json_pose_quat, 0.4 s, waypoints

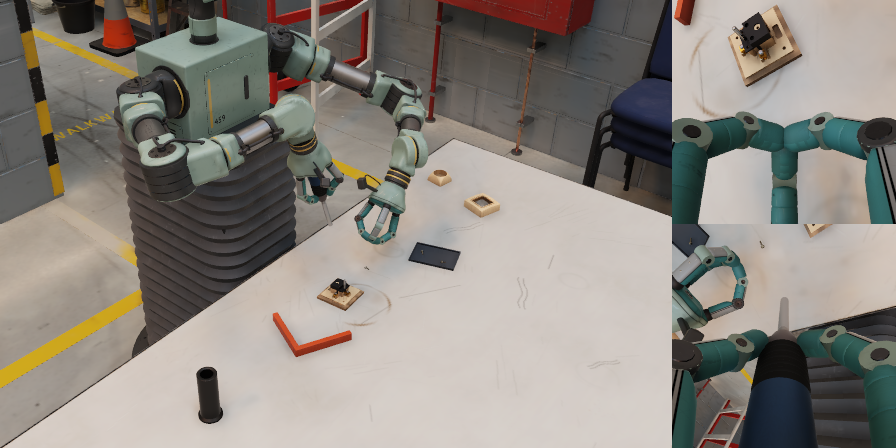R 429 -61 247, -1 36 -93, -85 -50 -18, 24, tips 0 -21 145, 17 9 144, -17 10 144. L 491 52 77, 4 -69 -72, -100 -7 1, 0, tips 0 7 132, 6 -3 132, -7 -3 133. Base. Camera 1404 -1256 1204, -51 65 -56, 78 62 2
{"right": {"position": [0.429, -0.061, 0.247], "rotation": [0.158, -0.860, 0.476, 0.095], "gripper": 0.024, "thumb": [0.000, -0.021, 0.145], "index": [0.017, 0.009, 0.144], "middle": [-0.017, 0.010, 0.144]}, "left": {"position": [0.491, 0.052, 0.077], "rotation": [0.259, 0.680, -0.632, 0.267], "gripper": 0.000, "thumb": [0.000, 0.007, 0.132], "index": [0.006, -0.003, 0.132], "middle": [-0.007, -0.003, 0.133]}, "base": [0.000, 0.000, 0.000]}

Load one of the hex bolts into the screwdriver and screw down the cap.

{"right": {"position": [0.418, -0.073, 0.251], "rotation": [0.155, -0.861, 0.475, 0.098], "gripper": 0.009, "thumb": [-0.002, -0.003, 0.135], "index": [-0.002, -0.001, 0.132], "middle": [0.007, -0.007, 0.127]}, "left": {"position": [0.496, 0.049, 0.062], "rotation": [0.071, 0.539, -0.819, 0.185], "gripper": 0.007, "thumb": [0.000, 0.011, 0.132], "index": [0.010, -0.006, 0.133], "middle": [-0.010, -0.006, 0.133]}}
